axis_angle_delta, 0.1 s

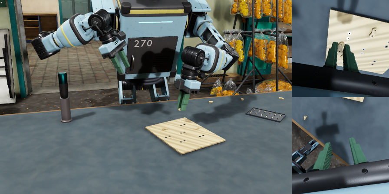R 431 -211 228, -1 42 -91, 69 -65 -31, 39. L 543 3 79, 0 -19 -98, 97 24 -5, 13. Base. Camera 1618 -414 513, -92 23 -32, 24 97 0

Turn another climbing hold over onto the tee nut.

right position: 0.5 -3.5 -0.4; rotation: -0.84 -0.18 0.52 15.4
left position: 1.5 -0.1 -2.6; rotation: 0.99 -0.02 0.16 8.6; gripper: 1.0
